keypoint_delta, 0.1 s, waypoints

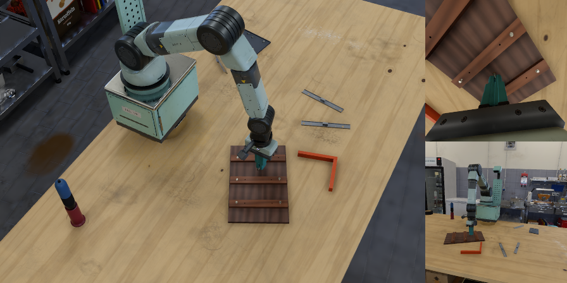R 72 1427 1084, 1 100 0, -84 0 55, 2. Camera 1465, -5 77 64, 100 6 0

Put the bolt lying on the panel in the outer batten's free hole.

R504500500496500490504500510
